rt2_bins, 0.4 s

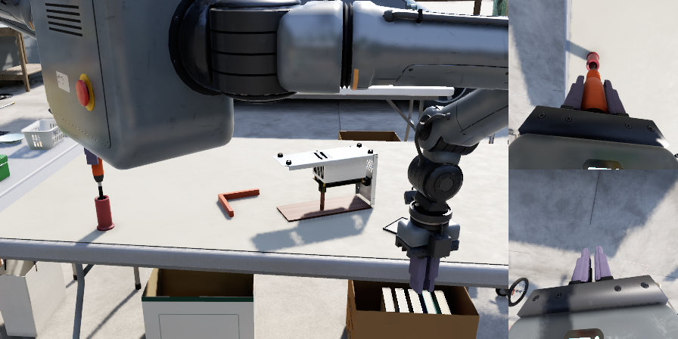R 400 -250 122, 0 0 -100, 92 -39 0, 12. L 119 568 206, 0 0 -100, 71 70 0, 35. Base. Camera -303 -687 642, 56 75 -36, 80 -61 -2

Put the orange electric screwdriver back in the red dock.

0 128 128 128 128 128 128 223 127 128 95 127 128 128 188 128 128 128
